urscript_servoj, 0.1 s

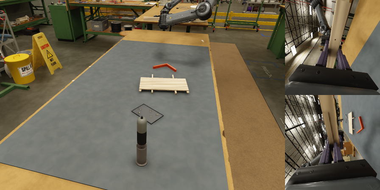R joints 33 38 -69 81 -24 46 -61, 432 -14 301, 0 100 0, 0 0 -100, 13. L joints 19 23 -32 72 -66 32 91, 429 11 292, 1 -100 0, 0 0 -100, 30. Torso joints 628. Base. Camera 420 1772 626, 9 -84 -54, -99 -12 1
servoj([0.5745, 0.6662, -1.2061, 1.4210, -0.4161, 0.8055, -1.0703]) # right
rq_move(221) # right
servoj([0.3251, 0.4051, -0.5538, 1.2524, -1.1599, 0.5532, 1.5854]) # left
rq_move(172) # left
set_torso([0.628])
set_base([0.000, 0.000, 0.0000])

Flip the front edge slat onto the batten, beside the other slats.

rq_move(180) # right
servoj([0.3250, 0.4049, -0.5536, 1.2520, -1.1597, 0.5551, 1.5846]) # left
rq_move(181) # left
